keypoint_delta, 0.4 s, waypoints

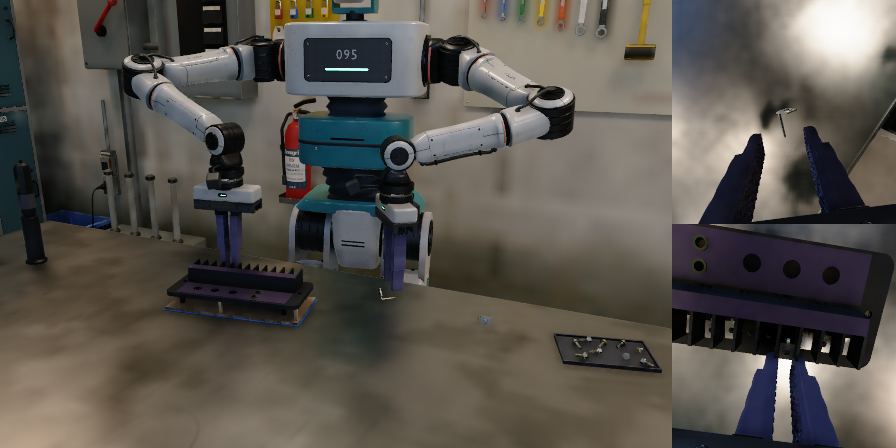R -218 433 1129, -1 100 0, -97 0 25, 13. L 116 453 1089, 0 100 0, -20 0 98, 40. Base. Camera 495, 0 29 96, 100 0 0

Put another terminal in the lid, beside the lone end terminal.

R500502500488500503512500497 L501499500499501500500501500 B500500500
